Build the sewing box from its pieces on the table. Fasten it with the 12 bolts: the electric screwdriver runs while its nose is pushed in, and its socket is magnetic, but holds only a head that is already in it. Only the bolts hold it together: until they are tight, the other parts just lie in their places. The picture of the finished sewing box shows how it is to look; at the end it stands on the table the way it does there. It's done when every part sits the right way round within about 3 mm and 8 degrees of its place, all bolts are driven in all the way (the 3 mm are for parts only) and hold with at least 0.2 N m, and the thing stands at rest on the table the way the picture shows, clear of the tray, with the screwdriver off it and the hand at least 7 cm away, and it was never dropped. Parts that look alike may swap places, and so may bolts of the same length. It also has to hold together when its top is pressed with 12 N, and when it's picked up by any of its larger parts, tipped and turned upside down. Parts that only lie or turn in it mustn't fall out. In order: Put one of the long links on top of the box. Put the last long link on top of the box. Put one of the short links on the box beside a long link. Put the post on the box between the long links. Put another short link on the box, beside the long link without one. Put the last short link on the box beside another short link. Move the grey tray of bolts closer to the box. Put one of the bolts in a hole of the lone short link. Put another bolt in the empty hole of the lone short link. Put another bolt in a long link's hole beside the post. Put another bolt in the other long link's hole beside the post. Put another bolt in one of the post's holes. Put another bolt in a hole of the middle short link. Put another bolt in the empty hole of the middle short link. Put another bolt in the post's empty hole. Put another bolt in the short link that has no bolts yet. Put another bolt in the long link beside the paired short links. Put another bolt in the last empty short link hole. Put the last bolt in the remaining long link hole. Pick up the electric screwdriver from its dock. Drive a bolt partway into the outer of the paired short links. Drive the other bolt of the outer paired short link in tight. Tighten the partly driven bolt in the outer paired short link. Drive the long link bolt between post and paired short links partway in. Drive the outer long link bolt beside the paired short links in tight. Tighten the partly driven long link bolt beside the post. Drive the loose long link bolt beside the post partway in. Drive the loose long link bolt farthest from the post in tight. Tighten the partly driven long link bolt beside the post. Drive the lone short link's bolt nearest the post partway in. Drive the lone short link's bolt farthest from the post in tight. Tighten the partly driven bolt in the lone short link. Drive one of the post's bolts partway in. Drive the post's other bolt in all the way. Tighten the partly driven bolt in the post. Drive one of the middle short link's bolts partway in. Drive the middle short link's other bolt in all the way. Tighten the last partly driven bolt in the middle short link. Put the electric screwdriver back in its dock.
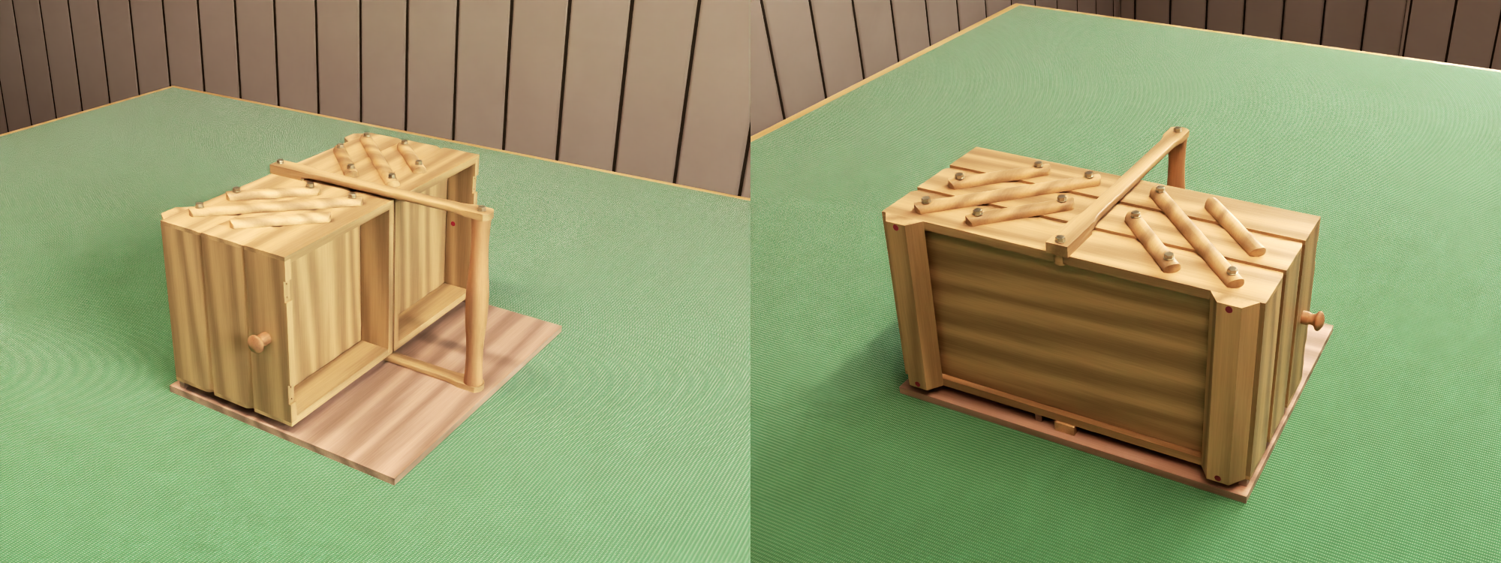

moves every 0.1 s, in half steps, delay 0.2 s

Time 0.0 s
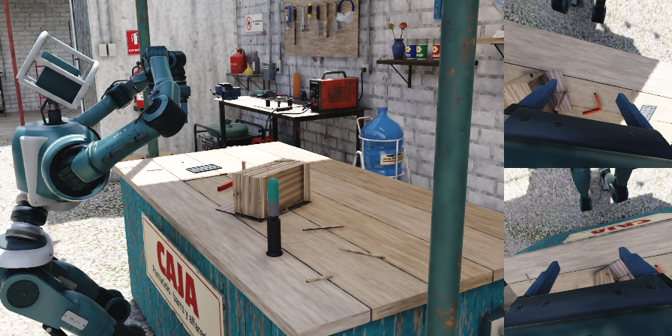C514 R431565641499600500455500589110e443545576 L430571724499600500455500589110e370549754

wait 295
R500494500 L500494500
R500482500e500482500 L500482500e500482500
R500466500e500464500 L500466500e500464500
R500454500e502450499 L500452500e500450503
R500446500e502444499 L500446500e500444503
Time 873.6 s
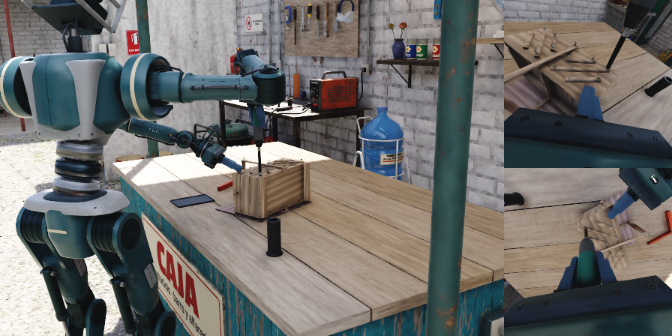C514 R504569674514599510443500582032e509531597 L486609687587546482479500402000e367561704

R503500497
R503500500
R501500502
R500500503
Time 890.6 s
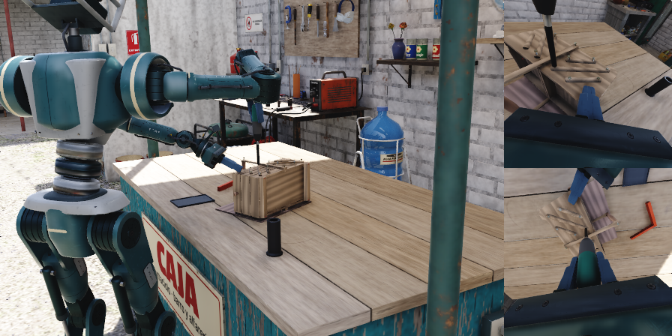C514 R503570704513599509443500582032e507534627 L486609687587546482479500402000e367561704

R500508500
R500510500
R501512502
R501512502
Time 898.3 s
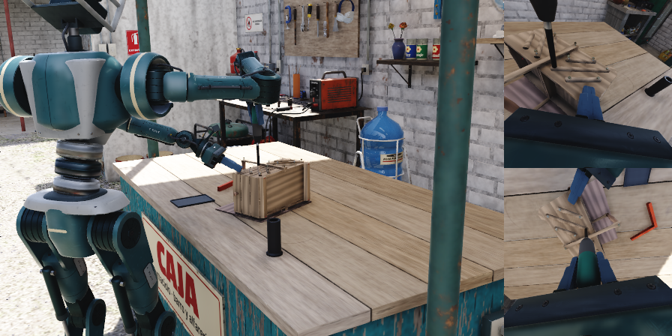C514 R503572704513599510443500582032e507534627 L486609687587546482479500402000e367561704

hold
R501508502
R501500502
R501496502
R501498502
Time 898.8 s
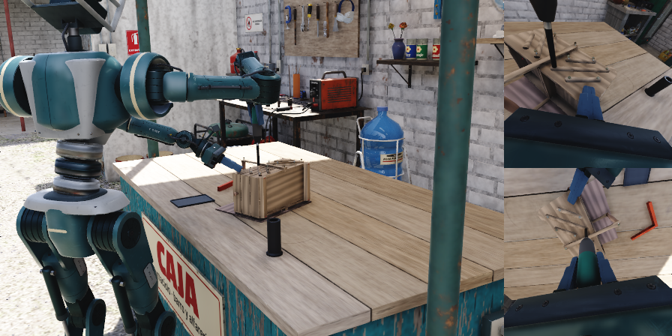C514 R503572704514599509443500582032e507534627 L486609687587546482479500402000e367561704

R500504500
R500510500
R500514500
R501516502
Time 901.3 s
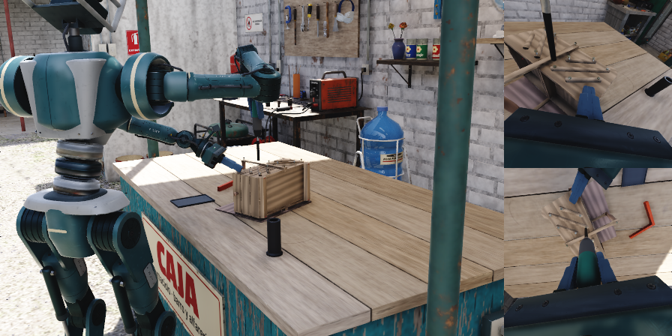C514 R503565703513599509443500582032e508532627 L486609687587546482479500402000e367561704

R507506420
R507508411
R507506414
R508504427498500501500
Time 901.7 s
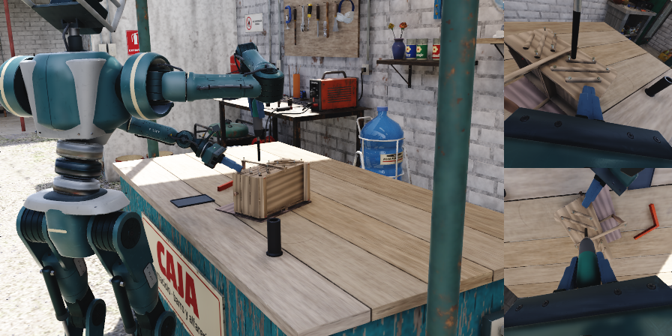C514 R504565690514599510443500582032e510532611 L486609687587546482479500402000e367561704

R505502448
R502502469
R501500486
hold
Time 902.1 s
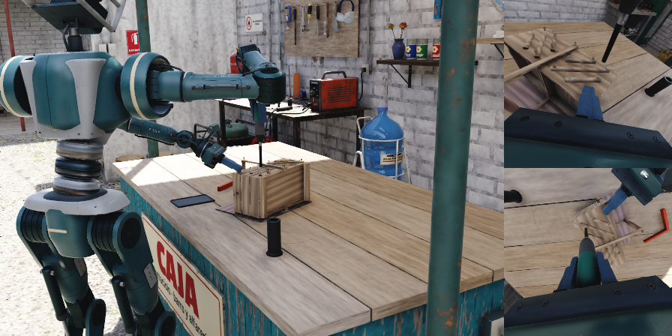C514 R506566676513599510443500582032e510530599 L486609687587546482479500402000e367561704

R500498500
hold
hold
hold
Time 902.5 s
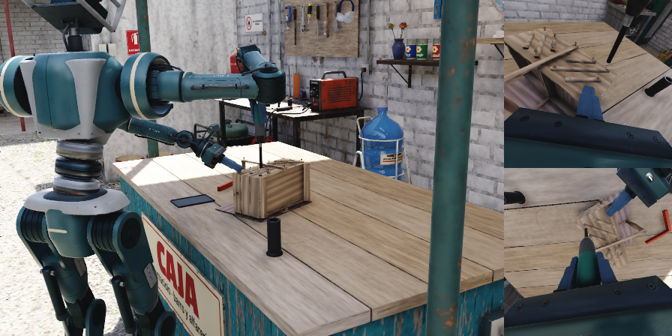C514 R506566675513599509443500582032e510530599 L486609687587546482479500402000e367561704

hold
hold
hold
hold
hold
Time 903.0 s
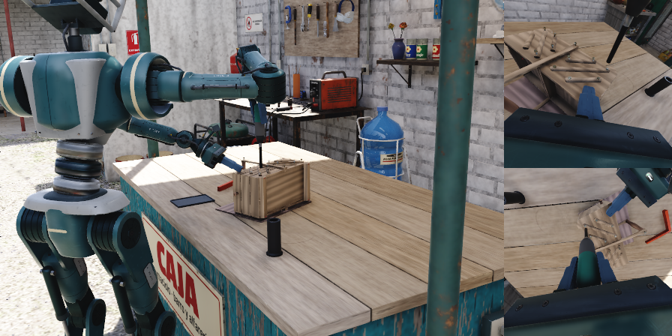C514 R506566675513599509443500582032e510530599 L486609687587546482479500402000e367561704

hold
hold
hold
hold
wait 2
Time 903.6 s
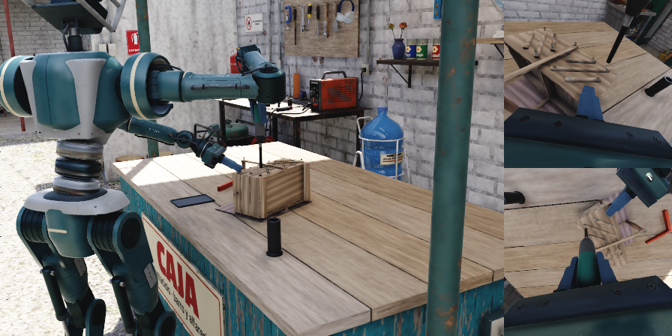C514 R506566675513599509443500582032e510530599 L486609687587546482479500402000e367561704

hold
hold
hold
hold
hold
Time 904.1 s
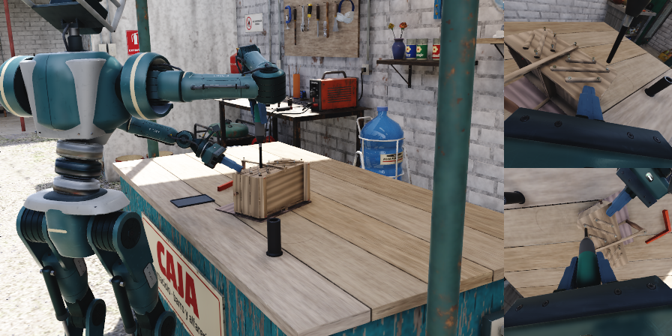C514 R506566675513599509443500582032e510530599 L486609687587546482479500402000e367561704

hold
hold
hold
hold
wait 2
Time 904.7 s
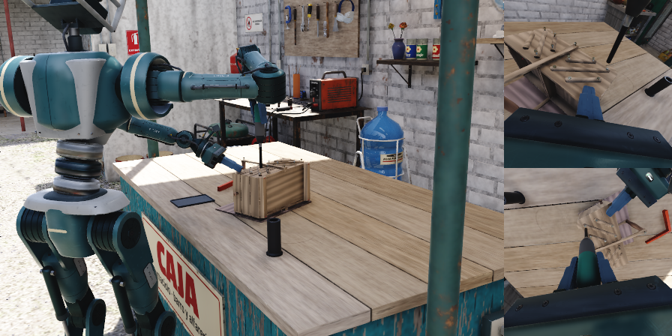C514 R506566675513599509443500582032e510530599 L486609687587546482479500402000e367561704

hold
hold
hold
hold
hold
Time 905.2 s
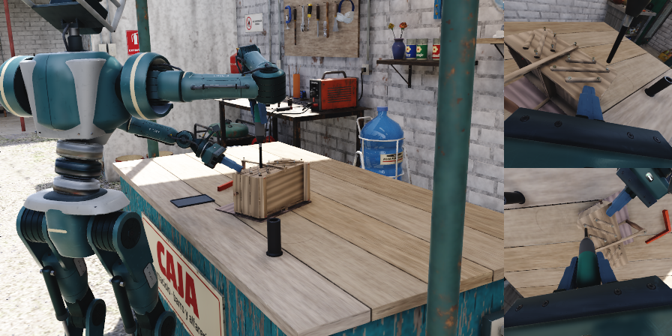C514 R506566675513599509443500582032e510530599 L486609687587546482479500402000e367561704

hold
hold
hold
hold
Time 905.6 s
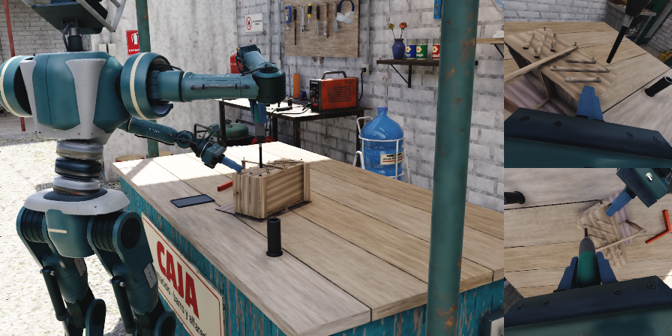C514 R506566675513599509443500582032e510530599 L486609687587546482479500402000e367561704

hold
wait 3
R499502498
R496510495
R495516494
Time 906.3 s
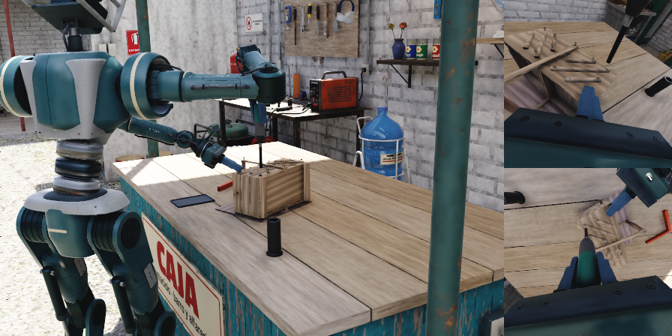C514 R505567675513599509443500582032e510530599 L486609687587546482479500402000e367561704

R496514495
R499510498
R500506500
R500504500
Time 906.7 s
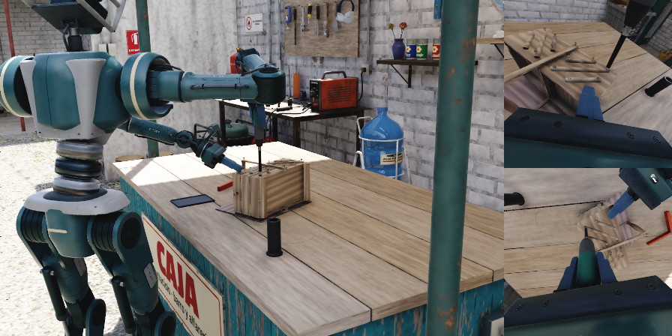C514 R505570674513599509443500582032e509531597 L486609687587546482479500402000e367561704

R500502500
R500502500
R500502500
R500504500
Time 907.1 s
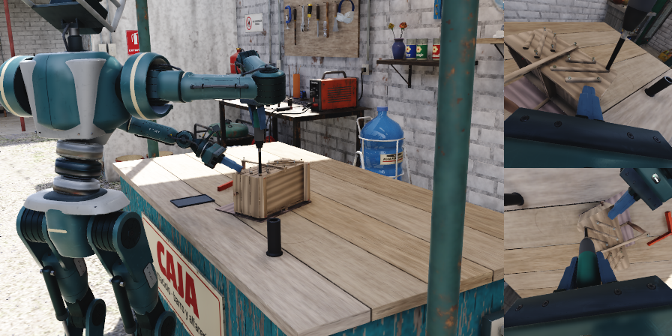C514 R505571674513599509443500582032e509531597 L486609687587546482479500402000e367561704

R500504500
hold
R500506500
R500508500
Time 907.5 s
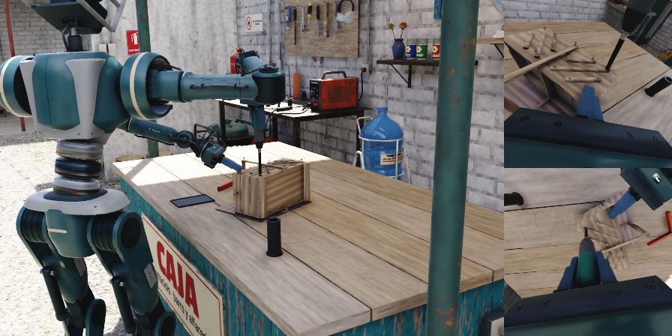C514 R505571674513599509443500582032e509531597 L486609687587546482479500402000e367561704

R500510500
R500510500
R500512500
R500512500
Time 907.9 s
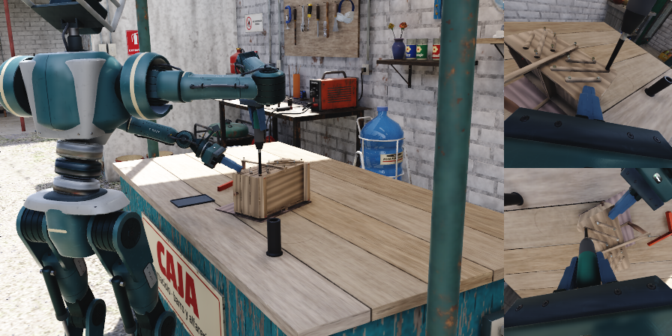C514 R505572674513599510442500582032e509531597 L486609687587546482479500402000e367561704

hold
hold
hold
hold
hold
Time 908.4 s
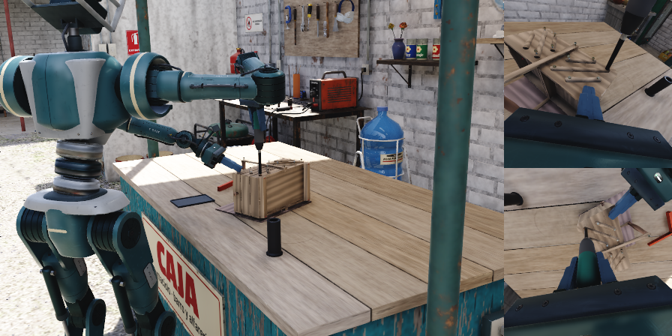C514 R505572674513599510443500582032e509531597 L486609687587546482479500402000e367561704

hold
hold
R500510500
hold
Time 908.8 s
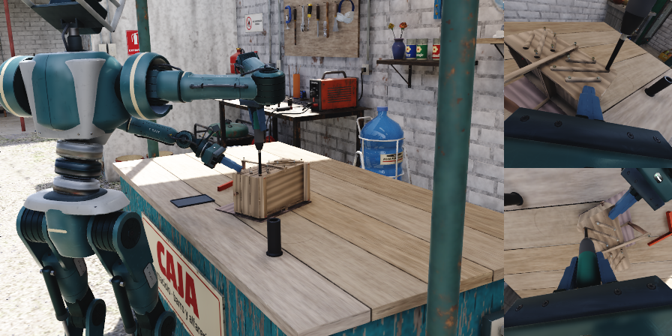C514 R505572674513599510443500582032e509531597 L486609687587546482479500402000e367561704

hold
hold
hold
hold
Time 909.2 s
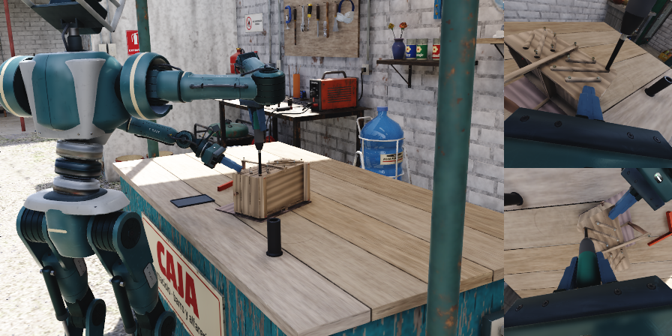C514 R505572674513599510443500582032e509531597 L486609687587546482479500402000e367561704

hold
hold
hold
hold
hold
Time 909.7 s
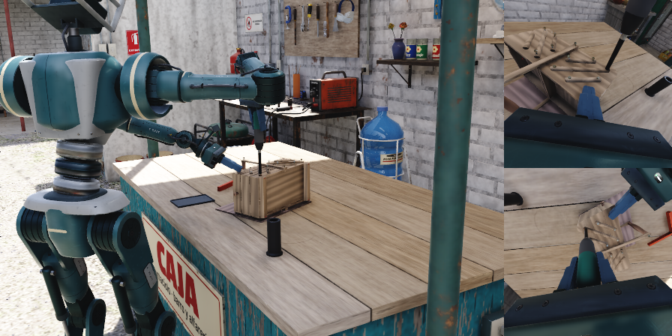C514 R505572674513599510443500582032e509531597 L486609687587546482479500402000e367561704

hold
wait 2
R500504500
R500496500
R500496500
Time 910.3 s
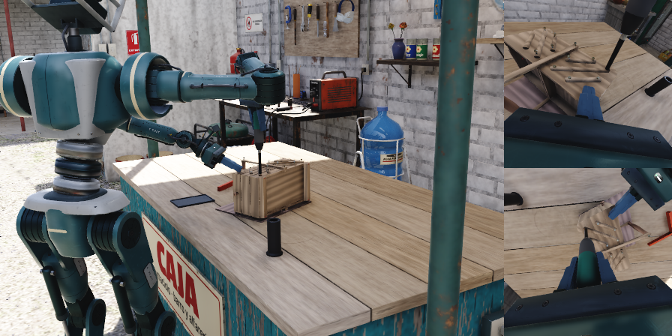C514 R505572674513599510443500582032e509531597 L486609687587546482479500402000e367561704

hold
R500506500
R500510500
R500514500
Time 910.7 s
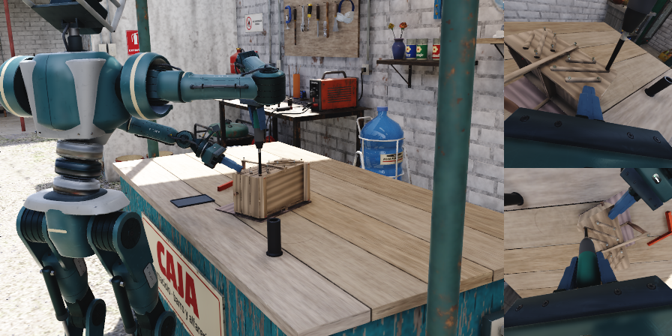C514 R505571674513599510443500582032e509531597 L486609687587546482479500402000e367561704

R500516500
hold
hold
hold
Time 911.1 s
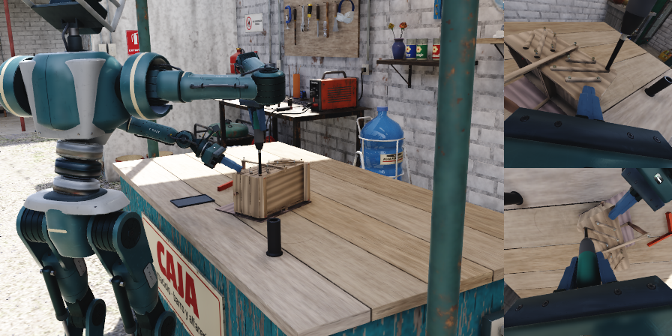C514 R505572674513599510442500582032e509531597 L486609687587546482479500402000e367561704

hold
hold
hold
hold
hold
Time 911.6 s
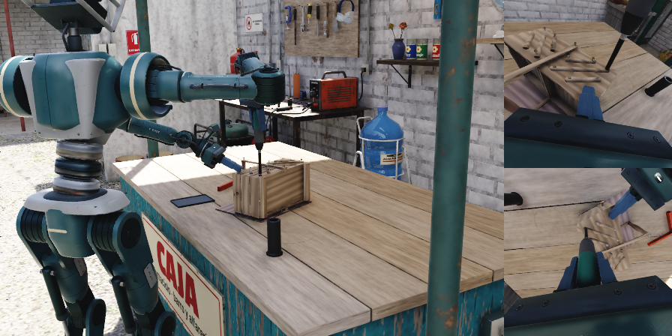C514 R505572674513599510443500582032e509531597 L486609687587546482479500402000e367561704

hold
hold
hold
hold
hold
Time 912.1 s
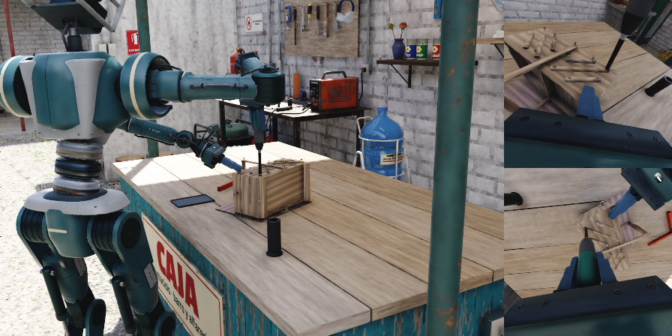C514 R505572674513599510443500582032e509531597 L486609687587546482479500402000e367561704

hold
R500506500
R502478499
R503454500
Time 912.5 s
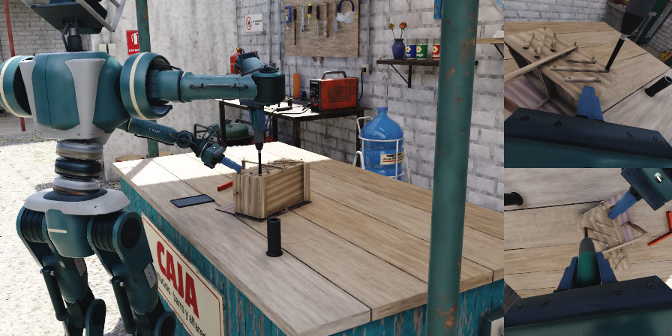C514 R505572674513599510443500582032e509531597 L486609687587546482479500402000e367561704

R502452506
R502466517
R508486543
R515498569
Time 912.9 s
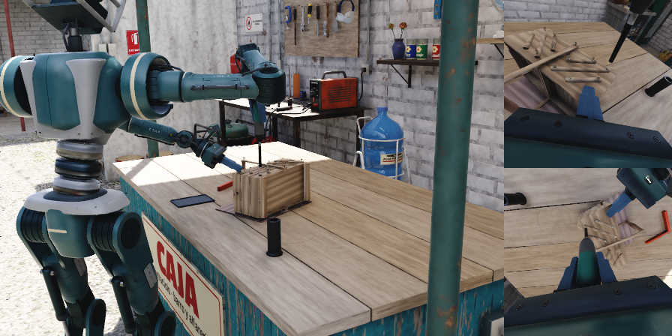C514 R505564675513599509443500582032e510530600 L486609687587546482479500402000e367561704

R517504589e500504582
R516502595
R519500598
R518502596
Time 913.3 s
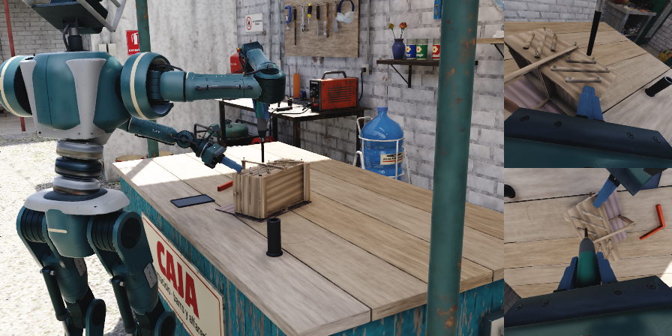C514 R508564692513599509443500582032e510532616 L486609687587546482479500402000e367560704

R518500591
R517500578
R515498556
R510498533
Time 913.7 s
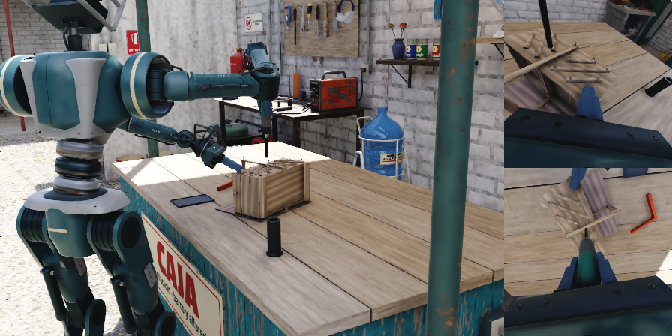C514 R512565710513599509443500582032e506532634 L486609687587546482479500402000e367561704

R506498516
hold
hold
hold
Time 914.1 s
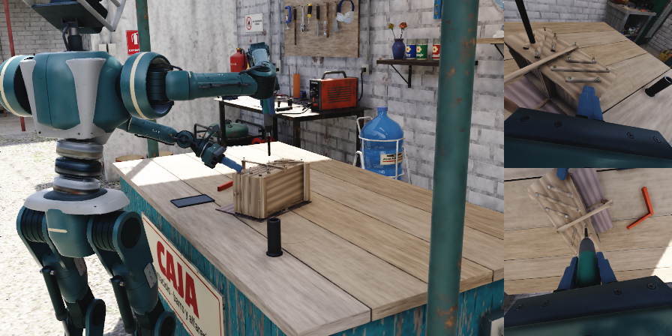C514 R514565715513599509443500582032e504531638 L486609687587546482479500402000e367561704

hold
hold
hold
hold
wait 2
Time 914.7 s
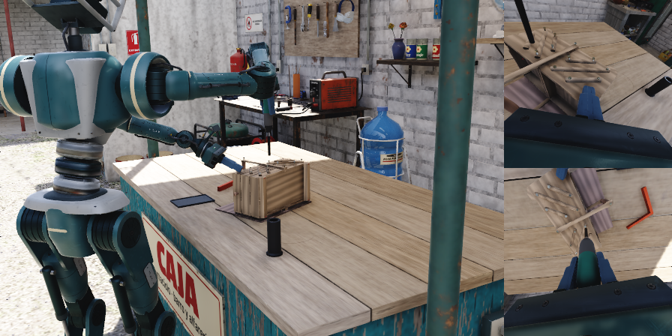C514 R514565715513599509443500582032e504531638 L486609687587546482479500402000e367561704

hold
hold
hold
hold
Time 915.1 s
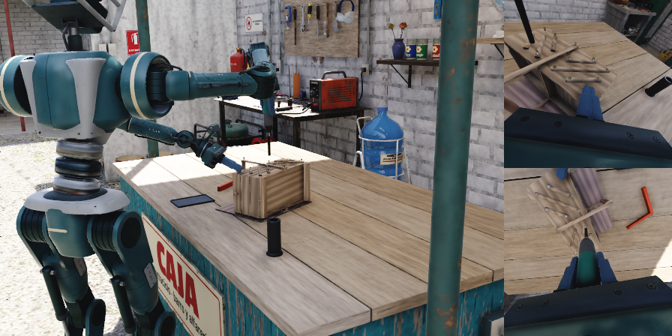C514 R514565715513599509443500582032e504531638 L486609687587546482479500402000e367561704

hold
hold
hold
hold
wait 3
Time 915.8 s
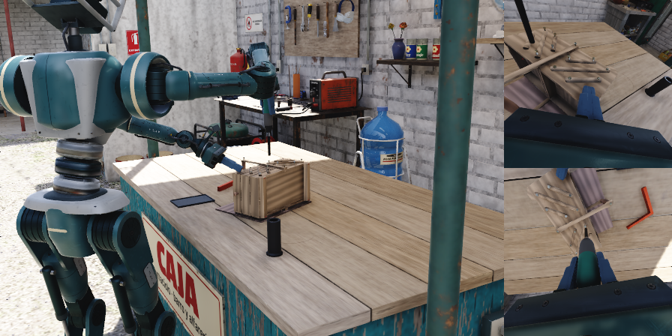C514 R514565715513599509443500582032e504531638 L486609687587546482479500402000e367561704

hold
hold
hold
hold
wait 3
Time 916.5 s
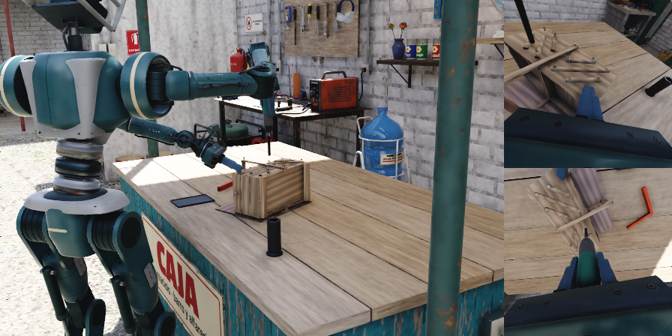C514 R514565715513599509443500582032e504531638 L486609687587546482479500402000e367561704

hold
hold
hold
hold
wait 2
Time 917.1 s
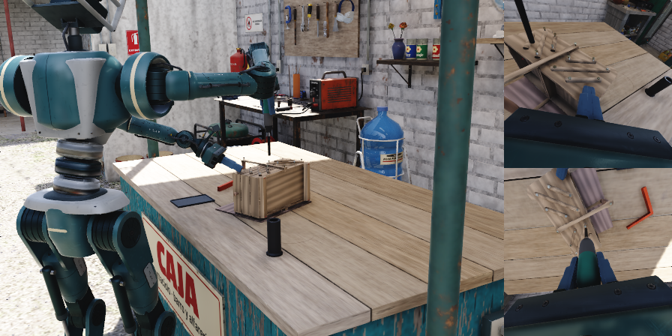C514 R514565715513599509443500582032e504531638 L486609687587546482479500402000e367561704

hold
hold
hold
hold
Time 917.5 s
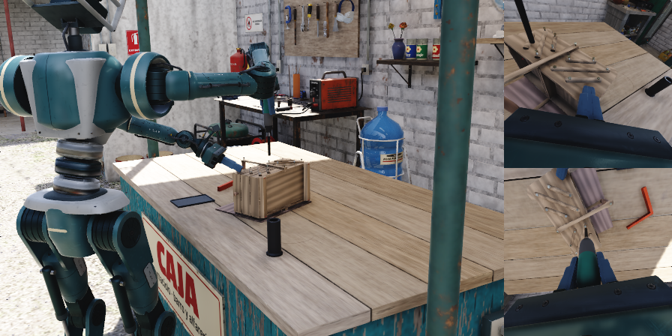C514 R514565715513599509443500582032e504531638 L486609687587546482479500402000e367561704

hold
hold
hold
hold
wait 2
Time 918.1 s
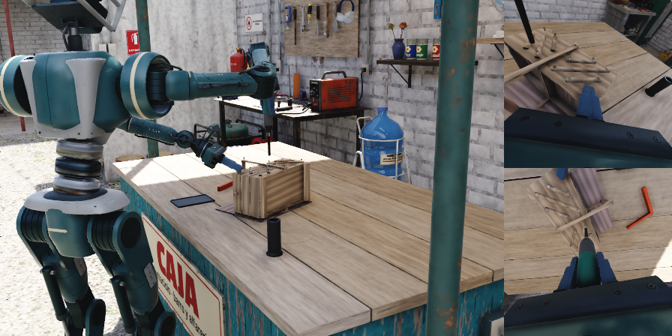C514 R514565715513599509443500582032e504531638 L486609687587546482479500402000e367561704

hold
hold
hold
hold
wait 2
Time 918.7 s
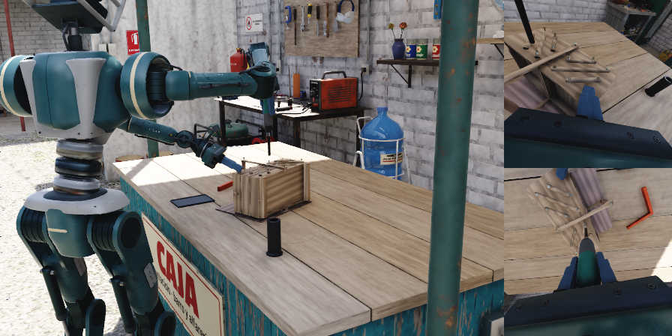C514 R514565715513599509443500582032e504531638 L486609687587546482479500402000e367561704

hold
hold
hold
hold
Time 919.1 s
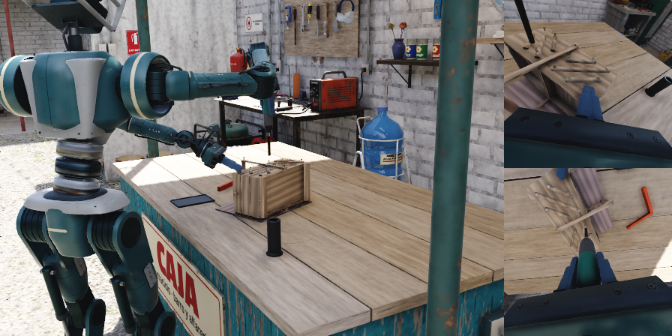C514 R514565715513599509443500582032e504531638 L486609687587546482479500402000e367561704

hold
hold
hold
hold
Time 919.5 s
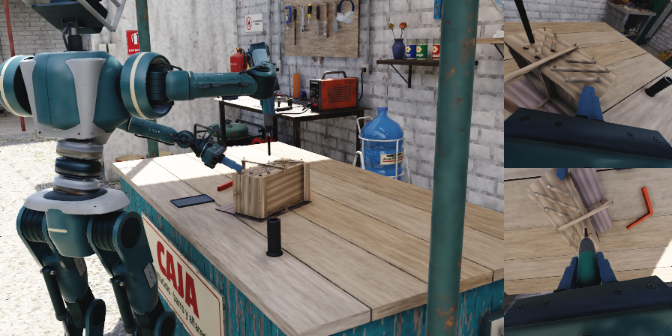C514 R514565715513599509443500582032e504531638 L486609687587546482479500402000e367561704

hold
hold
hold
hold
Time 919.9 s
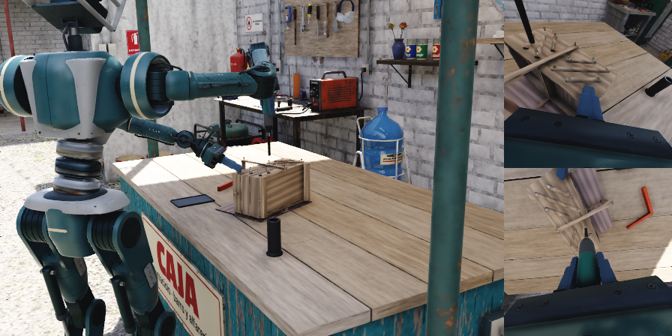C514 R514565715513599509443500582032e504531638 L486609687587546482479500402000e367561704

hold
hold
hold
hold
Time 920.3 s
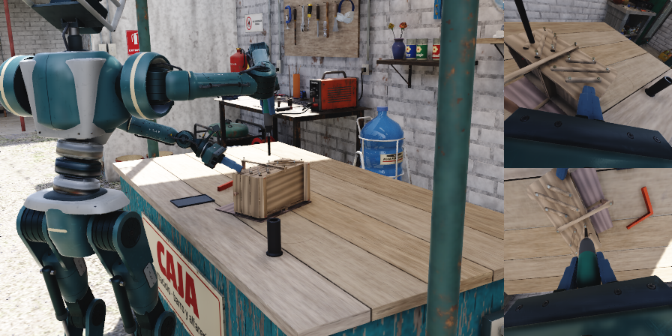C514 R514565715513599509443500582032e504531638 L486609687587546482479500402000e367561704

hold
hold
hold
hold
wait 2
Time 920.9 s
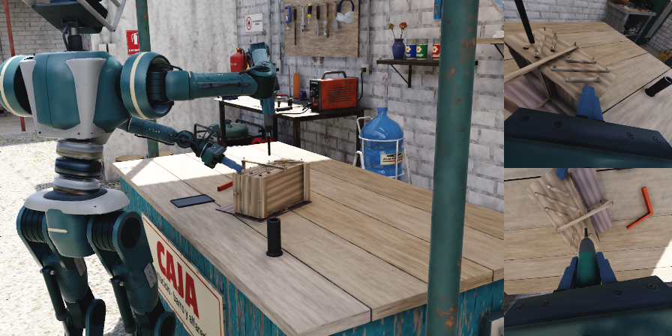C514 R514565715513599509443500582032e504531638 L486609687587546482479500402000e367561704

R496500498500500497500
R487504498501500492500
R479508497502500487500
R476512497501500486500
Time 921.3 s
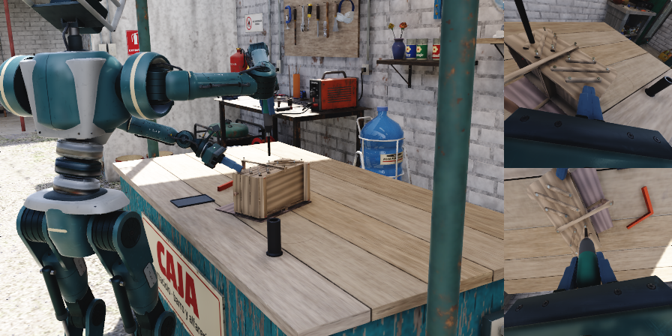C514 R512565715516598510443501582032e504532637 L486609687587546482479500402000e367561704

R478512496499500487500
R482510497499500490500
R487506498501500492500
R494504500
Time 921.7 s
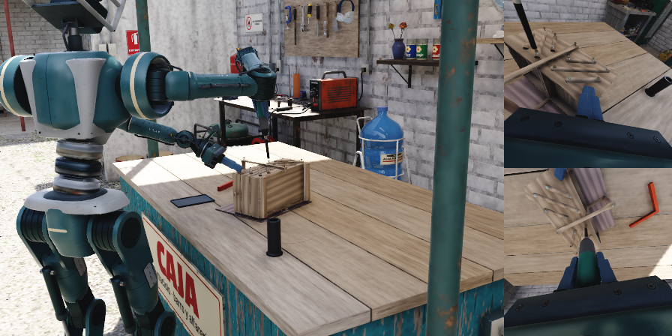C514 R508568714525596510443506582032e504533637 L486609687587546482479500402000e367561704

R497502500
R500502500
R502502499
hold
